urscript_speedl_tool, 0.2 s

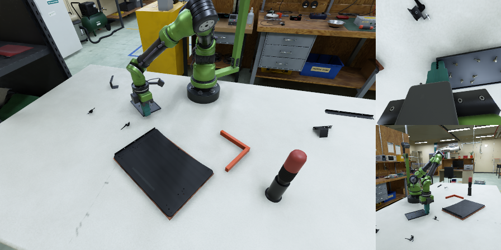R -203 527 645, 0 100 1, -59 -1 80, 3. Camera 542, -2 69 73, 100 2 0

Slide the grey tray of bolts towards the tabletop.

speedl(in_tool([0.027, -0.065, 0.000, 0.00, 0.00, 0.00]), a=5)
rq_move(244)
